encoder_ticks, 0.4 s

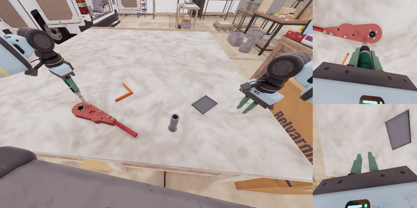R joints 125 52 -96 92 94 -88 98, 553 -319 152, 0 1 -100, 85 53 0, 19. L joints 128 67 -95 84 93 -93 -5, 525 488 184, -1 0 -100, 36 93 -1, 30. Torso joints 380. Base. Head 10 49. Camera 200 13 519, 65 11 -76, 17 -98 0
3465,2635,952,3090,3114,1047,3162,19,3504,2815,963,3004,3111,986,1997,30,380,0,0,2048,2161,2607

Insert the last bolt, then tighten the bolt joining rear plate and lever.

3465,2633,952,3089,3114,1047,3162,19,3496,2816,961,3006,3107,995,1997,0,380,0,0,2048,2161,2607
